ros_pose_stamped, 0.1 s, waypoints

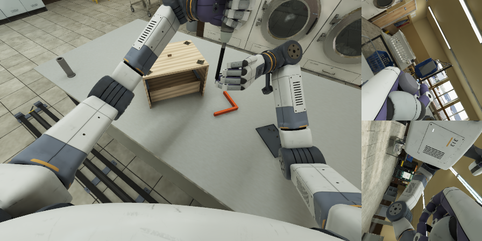R 479 -62 298, 12 97 -23, -96 17 22, 0, tips 18 41 106, 19 54 107, 7 45 63, -10 42 57, -21 41 52. L 458 -85 497, -95 -19 23, -19 98 1, 0, tips 34 -65 102, 20 -39 67, 5 -38 67, -9 -33 63, -22 -31 60. Base. Camera 123 6 582, 58 5 -81, 9 -100 0
right_pose: {position: {x: 0.4789, y: -0.0617, z: 0.2984}, orientation: {x: -0.451, y: 0.642, z: 0.460, w: 0.415}}
right_gripper: {position: 0.0000}
right_thumb: {thumb_x: 0.0184, thumb_y: 0.0406, thumb_z: 0.1056}
right_index: {index_x: 0.0189, index_y: 0.0536, index_z: 0.1075}
right_middle: {middle_x: 0.0067, middle_y: 0.0446, middle_z: 0.0634}
right_ring: {ring_x: -0.0101, ring_y: 0.0425, ring_z: 0.0567}
right_little: {little_x: -0.0215, little_y: 0.0411, little_z: 0.0515}
left_pose: {position: {x: 0.4580, y: -0.0851, z: 0.4969}, orientation: {x: 0.063, y: -0.616, z: 0.075, w: 0.782}}
left_gripper: {position: 0.0000}
left_thumb: {thumb_x: 0.0344, thumb_y: -0.0653, thumb_z: 0.1020}
left_index: {index_x: 0.0201, index_y: -0.0393, index_z: 0.0666}
left_middle: {middle_x: 0.0052, middle_y: -0.0381, middle_z: 0.0666}
left_ring: {ring_x: -0.0093, ring_y: -0.0331, ring_z: 0.0627}
left_little: {little_x: -0.0220, little_y: -0.0314, little_z: 0.0601}
base: {forward: 0.0000, left: 0.0000, turn_left: 0.000}

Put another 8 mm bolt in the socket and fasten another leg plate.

right_pose: {position: {x: 0.4786, y: -0.0614, z: 0.2987}, orientation: {x: -0.468, y: 0.625, z: 0.473, w: 0.408}}
right_gripper: {position: 0.0002}
right_thumb: {thumb_x: 0.0190, thumb_y: 0.0448, thumb_z: 0.1029}
right_index: {index_x: 0.0199, index_y: 0.0505, index_z: 0.1065}
right_middle: {middle_x: 0.0066, middle_y: 0.0444, middle_z: 0.0641}
right_ring: {ring_x: -0.0101, ring_y: 0.0424, ring_z: 0.0566}
right_little: {little_x: -0.0211, little_y: 0.0411, little_z: 0.0516}
left_pose: {position: {x: 0.4580, y: -0.0848, z: 0.4971}, orientation: {x: 0.065, y: -0.617, z: 0.074, w: 0.781}}
left_thumb: {thumb_x: 0.0336, thumb_y: -0.0682, thumb_z: 0.0993}
left_index: {index_x: 0.0206, index_y: -0.0463, index_z: 0.0566}
left_middle: {middle_x: 0.0049, middle_y: -0.0461, middle_z: 0.0557}
left_ring: {ring_x: -0.0108, ring_y: -0.0430, ring_z: 0.0536}
left_little: {little_x: -0.0220, little_y: -0.0414, little_z: 0.0471}
base: {forward: 0.0003, left: 0.0005, turn_left: 0.000}
